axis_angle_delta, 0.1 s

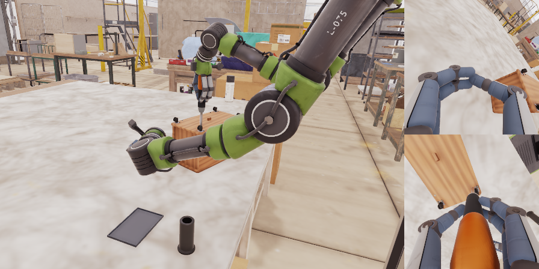R 638 -147 308, 0 0 -100, -89 46 0, 19, tips 0 -17 144, 12 20 146, -12 18 146. L 700 131 190, 81 -40 -42, -17 -86 49, 0, tips 0 4 129, 12 -3 130, -12 -5 131. Base. Camera 69 776 565, 48 -80 -35, -85 -53 4

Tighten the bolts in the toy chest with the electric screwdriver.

right position: 0.0 -0.2 4.2; rotation: 0.05 -0.97 -0.23 0.2; gripper: 0.4; thumb: 0.0 1.9 -0.8; index: 0.0 -1.9 -0.7; middle: 0.0 -1.6 -0.7
left position: 0.2 -0.1 -0.1; thumb: 0.0 0.0 0.0; index: 0.0 0.1 -0.1; middle: 0.0 0.1 0.0
base: 0.0 0.0 0.0
